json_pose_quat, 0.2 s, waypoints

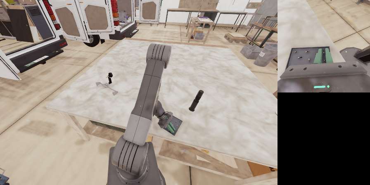R 249 -304 18, -52 -53 -67, -72 70 0, 11. Base. Camera -86 -12 736, 73 -10 -68, -13 -99 0
{"arm": {"position": [0.249, -0.304, 0.018], "rotation": [0.376, 0.357, -0.840, 0.158], "gripper": 0.011}, "base": [0.000, 0.000, 0.000]}

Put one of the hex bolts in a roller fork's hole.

{"arm": {"position": [0.249, -0.303, 0.018], "rotation": [0.375, 0.361, -0.839, 0.158], "gripper": 0.008}}
